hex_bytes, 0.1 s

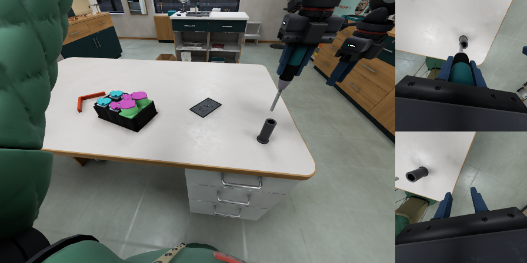R 450 223 451, 0 100 0, 88 0 48, 42. L 257 173 408, 0 100 0, 99 0 -12, 36. Base. Camera 461, 0 72 70, 100 1 0

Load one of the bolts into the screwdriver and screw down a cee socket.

8D875A8697F98037D0A5C85F7117DA800800800BA4800800800
